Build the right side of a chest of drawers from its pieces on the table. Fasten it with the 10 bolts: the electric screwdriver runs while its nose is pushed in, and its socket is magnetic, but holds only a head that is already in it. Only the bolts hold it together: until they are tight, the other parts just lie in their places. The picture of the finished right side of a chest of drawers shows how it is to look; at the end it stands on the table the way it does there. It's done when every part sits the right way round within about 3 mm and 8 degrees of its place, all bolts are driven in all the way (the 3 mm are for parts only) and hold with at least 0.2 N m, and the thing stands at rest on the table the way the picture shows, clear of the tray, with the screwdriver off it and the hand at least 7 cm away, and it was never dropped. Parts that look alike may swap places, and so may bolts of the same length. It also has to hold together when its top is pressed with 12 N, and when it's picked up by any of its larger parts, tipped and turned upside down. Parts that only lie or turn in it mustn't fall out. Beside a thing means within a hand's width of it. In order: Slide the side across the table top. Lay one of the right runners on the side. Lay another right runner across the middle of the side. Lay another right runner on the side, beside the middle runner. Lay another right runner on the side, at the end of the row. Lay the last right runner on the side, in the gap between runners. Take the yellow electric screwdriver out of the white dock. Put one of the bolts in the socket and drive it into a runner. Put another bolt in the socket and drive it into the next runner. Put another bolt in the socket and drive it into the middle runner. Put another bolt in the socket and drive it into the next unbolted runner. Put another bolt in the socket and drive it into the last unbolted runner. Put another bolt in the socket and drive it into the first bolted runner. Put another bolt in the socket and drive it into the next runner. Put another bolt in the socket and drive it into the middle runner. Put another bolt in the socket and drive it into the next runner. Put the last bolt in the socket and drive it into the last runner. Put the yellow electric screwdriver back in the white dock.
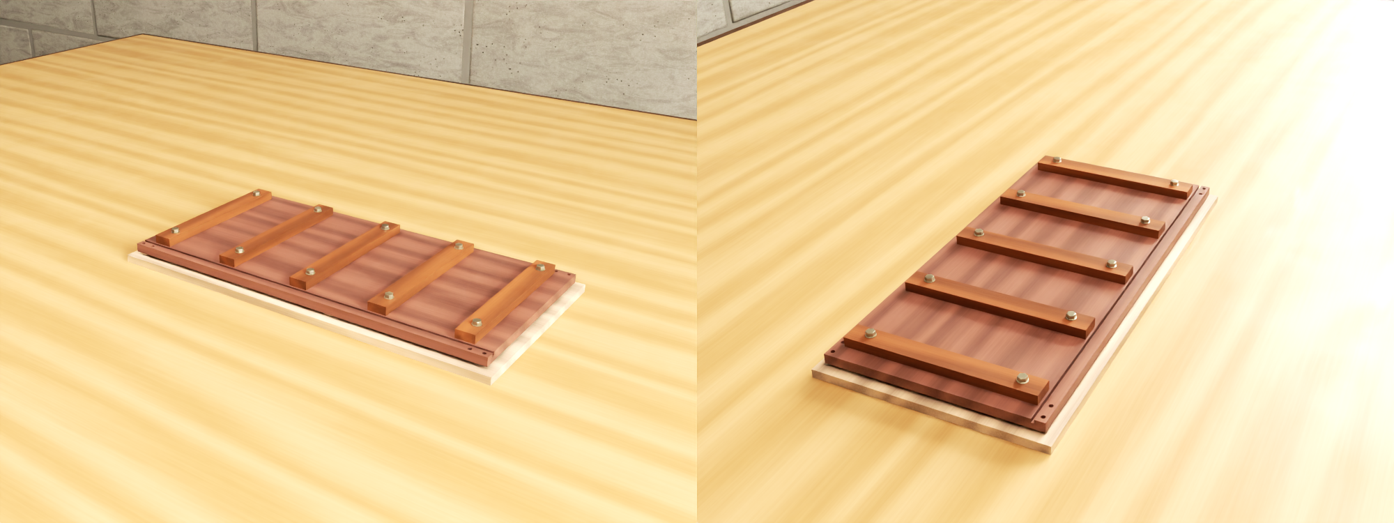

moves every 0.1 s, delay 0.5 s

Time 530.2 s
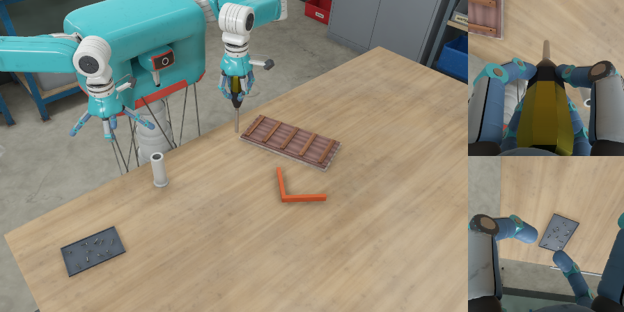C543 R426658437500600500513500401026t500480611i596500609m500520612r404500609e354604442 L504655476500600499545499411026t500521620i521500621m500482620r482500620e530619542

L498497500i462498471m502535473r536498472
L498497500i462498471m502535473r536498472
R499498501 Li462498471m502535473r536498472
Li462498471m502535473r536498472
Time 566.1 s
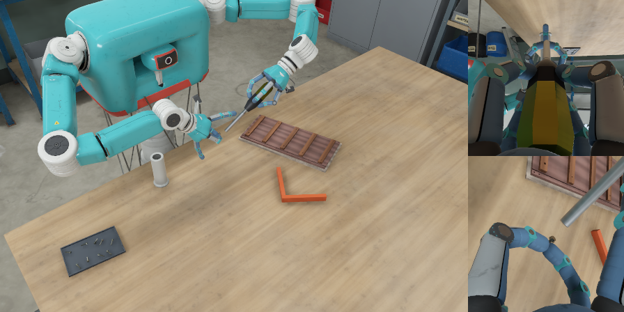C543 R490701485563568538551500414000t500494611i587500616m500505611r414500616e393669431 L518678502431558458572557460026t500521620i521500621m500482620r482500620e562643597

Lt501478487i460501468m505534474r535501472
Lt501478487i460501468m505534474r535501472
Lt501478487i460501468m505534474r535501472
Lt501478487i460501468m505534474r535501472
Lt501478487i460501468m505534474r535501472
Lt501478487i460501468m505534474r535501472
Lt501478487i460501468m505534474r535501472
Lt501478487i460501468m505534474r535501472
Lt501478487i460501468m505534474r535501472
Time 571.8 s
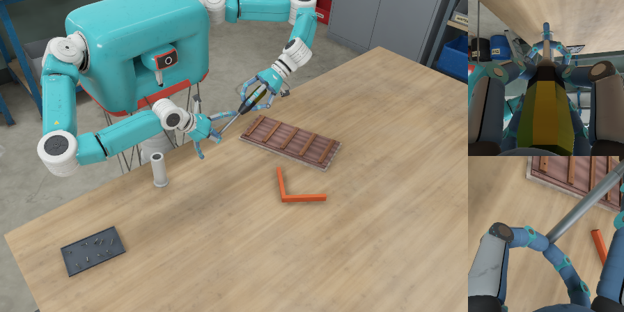C543 R490701485563568538551500414000t500494611i587500616m500505611r414500616e393669431 L514679500430559458571551452026t500521620i521500621m500482620r482500620e562644593

Li460501468m505534474r534501472
Lt501478487i460501469m505534475r534501473
Lt501477487i460501469m505534475r534501473
Li460501468m505534474r534501472
Li460501468m505534474r534501472
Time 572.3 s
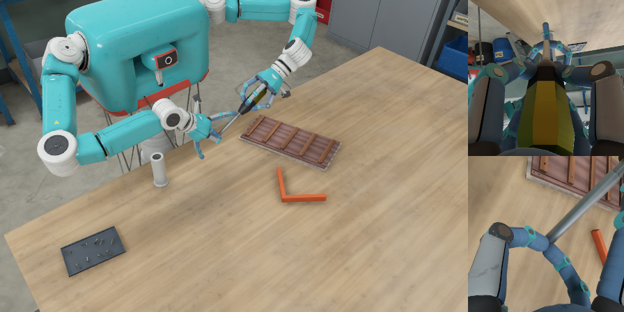C543 R490701485563568538551500414000t500494611i587500616m500505611r414500616e393669431 L513680500430558458571548449026t500521620i521500621m500482620r482500620e562644594

Lt501477486i460501468m505534474r534501472
Lt501477486i460501468m505534474r534501472
Lt501477487i460501469m505534475r534501473
Lt501477487i461501469m505534475r534501473
L500497501t501477486i460501468m505534474r534501472
L501496501t501477486i460501468m505534474r534501472
Rt500503498 L503494502t501477486i460501468m505534474r534501472
Rm500498499 L504493503t501477486i460501468m505534474r534501472
Rt500501499m500498499 L505493504t501477486i460501468m505533474r534501472
L506494504t501477486i460501468m505533474r534501472
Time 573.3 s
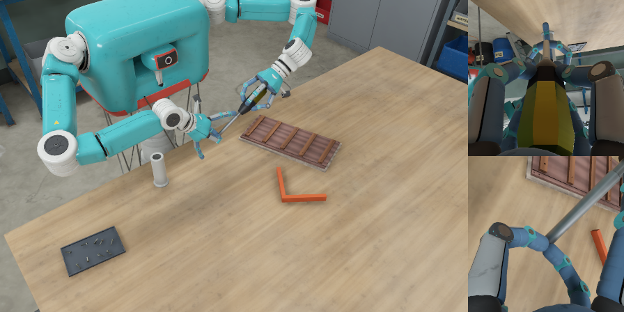C543 R490701485563568538551500414000t500494611i587500616m500505611r414500616e393669431 L513680500430558458571548449026t500521621i521500621m500482620r482500620e562644594

R500499500 L506495504t501477486i460501468m505533474r534501472
L504495505t501477486i460501468m505533474r534501473
L502496504t501477486i460501468m505533474r534501473
R499498501 Lt501477486i460501468m505533474r534501473
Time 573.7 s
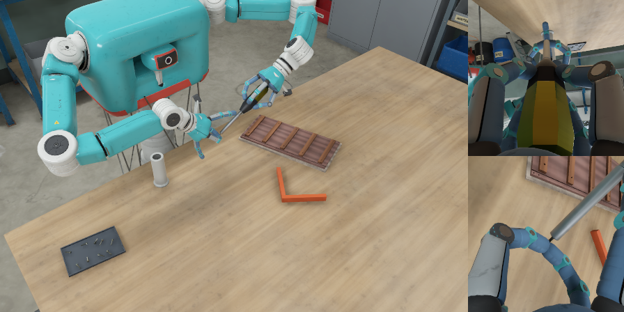C543 R490700485563568538551500414000t500495610i587500616m500504610r414500616e393669431 L515678501430558458571548449026t500521620i521500621m500482620r482500620e562643595

Lt501477486i460501468m505533474r534501473
Lt501477486i460501468m505533474r534501473
Lt501477486i460501468m505533474r534501473
Lt501477486i460501468m505533474r534501473
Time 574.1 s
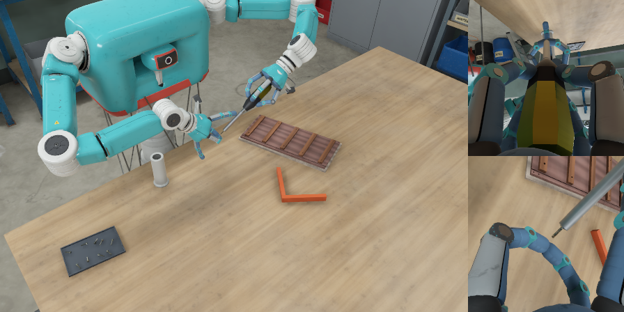C543 R490701485563568538551500414000t500495610i587500616m500504610r414500616e393669431 L517677502430558458571548449026t500521620i521500621m500482620r482500620e562643596

Lt501477486i460501468m505533474r534501473
Lt501477486i460501468m505533474r534501473
Lt501477486i460501468m505533474r534501473
Lt501477486i460501468m505533474r534501473
Lt501477486i460501468m505533474r534501473
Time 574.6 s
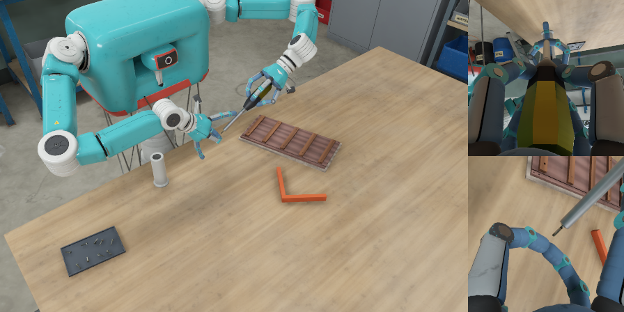C543 R490701485563568538551500414000t500495610i587500616m500504610r414500616e393669431 L517677502430558458571549449026t500521620i521500621m500482620r482500620e562643597

Lt501477486i460501468m505533474r534501473
Lt501477486i460501468m505533474r534501473
Lt501477486i460501468m505533474r534501473
Lt501477486i460501468m505533474r534501473
Lt501477486i460501468m505533474r534502473
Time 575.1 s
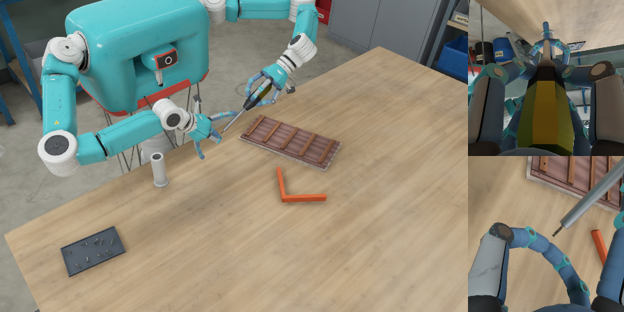C543 R490701485563568538551500414000t500495610i587500616m500504610r414500616e393669431 L517677502430558458571548449026t500521620i521500621m500482620r482500620e562643597

Lt501477486i460501468m505533474r534502473
Lt501477486i460501468m505533474r534502473
Lt501477486i460501468m505533474r534502473
Lt501477486i460501468m505533474r534502473
Lt501477486i460501468m505533474r534502473
Lt501477486i460501468m505533474r534502473
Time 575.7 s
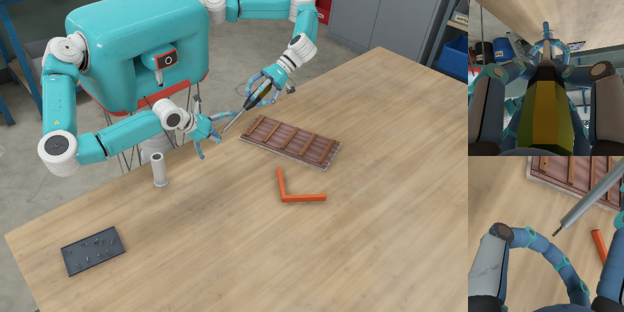C543 R490701485563568538551500414000t500495610i587500616m500504610r414500616e393669431 L517677502430558458571548449026t500521620i521500621m500482620r482500620e562643597

Lt501477486i460501468m505533475r534502473
Lt501477486i460501468m505533475r534502473
Lt501477486i460501468m505533474r534502473
Lt501477486i460501468m505533474r534502473
Lt501477486i460501468m505533474r534502473
Lt501477486i460502468m505533474r534502473
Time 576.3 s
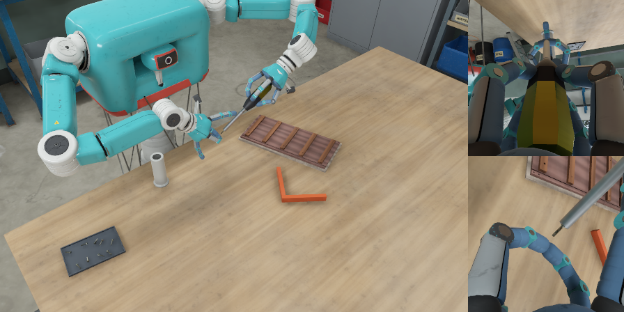C543 R490701485563568538551500414000t500495610i587500616m500504610r414500616e393669431 L517677502430558458571548449026t500521620i521500621m500482620r482500620e562643597

Lt501477486i460502468m505533474r534502473
Lt501477486i460502468m505533474r534502473
Lt501477486i460502468m505533474r534502473
Lt501477486i460502468m505533474r534502473
Lt501477486i460502468m505533474r534502473
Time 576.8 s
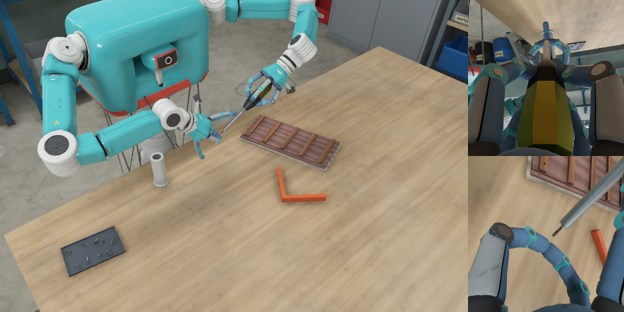C543 R490701485563568538551500414000t500495610i587500616m500504610r414500616e393669431 L517677502430558458571548449026t500521620i521500621m500482620r482500620e562643597

Lt501477486i460502468m505533474r534502473
Lt501477486i460502468m505533474r534502473
Lt501477486i460502468m505533474r534502473
Lt501477486i460502468m505533475r534502474
Lt501477486i460502468m505533475r534502474
Lt501477486i460502468m505533475r534502474
Lt501477486i460502468m505533475r534502474
Lt501477486i460502468m505533475r534502474
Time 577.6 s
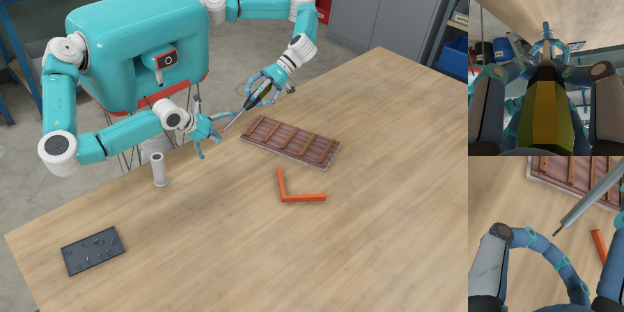C543 R490701485563568538551500414000t500495610i587500616m500504610r414500616e393669431 L517677502430558458571548449026t500521620i521500621m500482620r482500620e562643597

Lt501477486i460502468m505533475r534502474
Lt501477486i460502468m505533475r534502474
Lt501477486i460502468m505533475r534502474
Lt501477486i460502468m505533475r534502474
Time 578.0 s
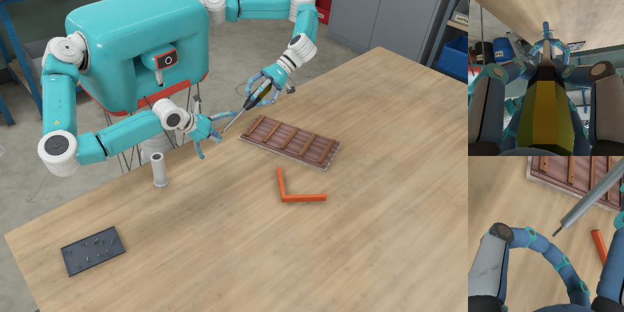C543 R490701485563568538551500414000t500495610i587500616m500504610r414500616e393669431 L517677502430558458571548449026t500521620i521500621m500482620r482500620e562643597

Lt501477486i460502468m505533475r534502474
Lt501477486i460502468m505533475r534502474
Lt501477486i460502468m505533475r534502474
Lt501477486i460502468m505533475r534502474
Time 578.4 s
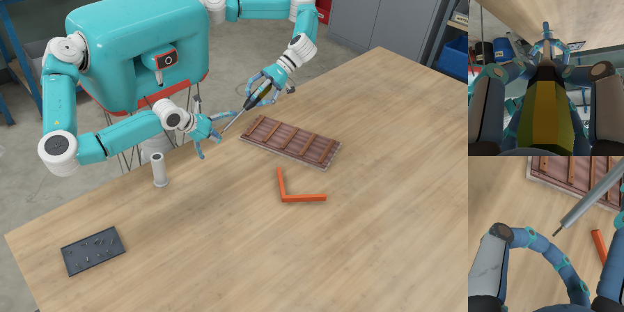C543 R490701485563568538551500414000t500495610i587500616m500504610r414500616e393669431 L517677502430558458571548449026t500521620i521500621m500482620r482500620e562643597

Lt501477486i460502468m505533475r534502474
Lt501477486i460502468m505533475r534502474
Lt501477486i460502468m505533475r534502474
Lt501477486i460502468m505533475r534502474
Lt501477486i460502468m505533475r534502474
Lt501477486i460502468m505533475r534502474
Lt501477486i460502468m506533475r534502474
Lt501477486i460502468m506533475r534502474
Lt501477486i460502468m506533475r534502474
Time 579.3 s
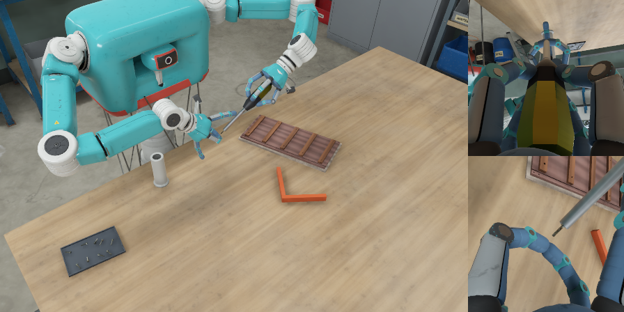C543 R490701485563568538551500414000t500495610i587500616m500504610r414500616e393669431 L517677502430558458571548449026t500521620i521500621m500482620r482500620e562643597

Lt501477486i460502468m506533475r534502474
Lt501477486i460502468m506533475r534502474
Lt501477486i460502468m506533475r534502474
Lt501477486i460502468m506533475r533502474
Lt501477486i460502468m506533475r533502474
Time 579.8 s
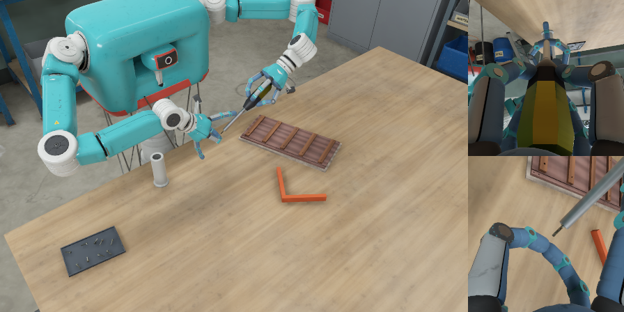C543 R490701485563568538551500414000t500495610i587500616m500504610r414500616e393669431 L517677502430558458571548449026t500521620i521500621m500482620r482500620e562643597

Lt501477486i460502468m506533475r533502474
Lt501477486i460502468m506533475r533502474
Lt501477486i460502468m506533475r533502474
Lt501477486i460502468m506533475r533502474
Lt501477486i460502468m506533475r533502474
Lt501477486i460502468m506533475r533502474
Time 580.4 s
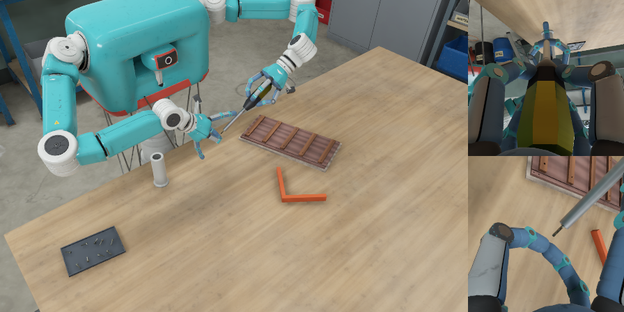C543 R490701485563568538551500414000t500495610i587500616m500504610r414500616e393669431 L517677502430558458571548449026t500521620i521500621m500482620r482500620e562643597

Lt501477486i460502468m506533475r533502474
Lt501477486i460502468m506533475r533502474
Lt501477486i460502468m506533475r533502474
Lt501477486i460502468m506533475r533502474
Lt501477486i460502468m506533475r533502474
Lt501477486i460502468m506533475r533502474
